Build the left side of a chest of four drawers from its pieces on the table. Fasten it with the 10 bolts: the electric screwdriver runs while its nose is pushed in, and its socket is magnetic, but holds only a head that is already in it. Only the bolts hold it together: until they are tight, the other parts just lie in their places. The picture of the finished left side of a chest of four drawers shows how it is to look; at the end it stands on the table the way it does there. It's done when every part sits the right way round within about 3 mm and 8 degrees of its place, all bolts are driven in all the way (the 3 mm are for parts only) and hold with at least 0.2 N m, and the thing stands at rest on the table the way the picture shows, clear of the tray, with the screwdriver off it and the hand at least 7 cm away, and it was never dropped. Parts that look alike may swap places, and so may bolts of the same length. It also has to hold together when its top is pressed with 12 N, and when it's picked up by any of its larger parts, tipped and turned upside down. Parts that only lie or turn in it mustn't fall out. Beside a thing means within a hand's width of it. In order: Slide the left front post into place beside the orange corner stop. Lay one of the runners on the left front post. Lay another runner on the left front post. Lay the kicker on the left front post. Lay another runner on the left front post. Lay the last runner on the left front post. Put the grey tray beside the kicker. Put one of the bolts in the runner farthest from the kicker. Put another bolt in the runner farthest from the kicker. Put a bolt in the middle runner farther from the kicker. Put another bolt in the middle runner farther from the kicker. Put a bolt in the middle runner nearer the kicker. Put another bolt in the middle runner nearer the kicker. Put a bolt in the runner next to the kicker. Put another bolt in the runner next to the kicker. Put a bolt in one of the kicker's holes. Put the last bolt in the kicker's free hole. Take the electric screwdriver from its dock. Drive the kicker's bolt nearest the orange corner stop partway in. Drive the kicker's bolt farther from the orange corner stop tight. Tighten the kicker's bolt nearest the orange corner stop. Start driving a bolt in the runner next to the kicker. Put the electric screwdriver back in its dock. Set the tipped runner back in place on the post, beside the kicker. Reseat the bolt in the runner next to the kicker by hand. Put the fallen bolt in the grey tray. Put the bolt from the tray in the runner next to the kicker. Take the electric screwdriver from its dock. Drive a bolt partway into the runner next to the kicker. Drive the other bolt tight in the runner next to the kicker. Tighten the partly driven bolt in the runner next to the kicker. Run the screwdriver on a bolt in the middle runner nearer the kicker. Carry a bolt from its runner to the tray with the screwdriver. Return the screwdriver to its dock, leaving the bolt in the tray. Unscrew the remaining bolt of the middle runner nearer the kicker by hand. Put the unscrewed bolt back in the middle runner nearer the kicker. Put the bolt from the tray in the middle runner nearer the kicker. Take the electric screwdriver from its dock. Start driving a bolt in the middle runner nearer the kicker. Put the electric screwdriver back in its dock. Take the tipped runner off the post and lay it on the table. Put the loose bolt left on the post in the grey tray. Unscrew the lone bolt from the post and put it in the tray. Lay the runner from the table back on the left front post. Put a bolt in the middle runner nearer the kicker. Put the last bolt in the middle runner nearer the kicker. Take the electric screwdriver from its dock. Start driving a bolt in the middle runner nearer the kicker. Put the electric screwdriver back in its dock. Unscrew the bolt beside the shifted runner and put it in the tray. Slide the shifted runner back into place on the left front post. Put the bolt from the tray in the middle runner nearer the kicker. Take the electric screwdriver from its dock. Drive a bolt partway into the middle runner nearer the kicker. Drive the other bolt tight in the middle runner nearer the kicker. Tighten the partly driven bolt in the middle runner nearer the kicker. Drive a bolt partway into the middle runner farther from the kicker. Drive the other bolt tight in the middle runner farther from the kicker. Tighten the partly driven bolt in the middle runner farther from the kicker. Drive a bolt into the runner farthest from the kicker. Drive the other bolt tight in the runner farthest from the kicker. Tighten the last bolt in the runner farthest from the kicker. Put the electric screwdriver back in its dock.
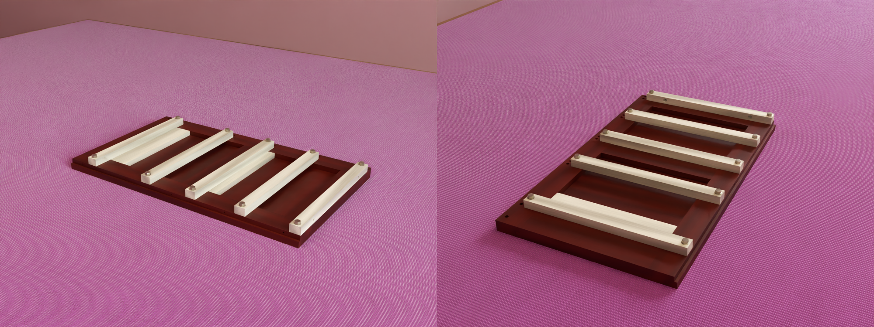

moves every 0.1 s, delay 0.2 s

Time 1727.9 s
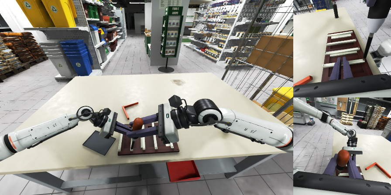C537 R484582307412546509510500600036e613566279 L482621330574567505508499400008e386567269 E496538

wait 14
R501500500
R501502501500500501500
R501504502
R501505502
R501504501499500500500
R500503500
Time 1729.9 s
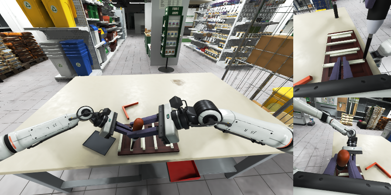C537 R484583307411546509510500600036e613566279 L482621330574567505508499400008e386567269 E496538

hold
R500501501
R499502503
hold
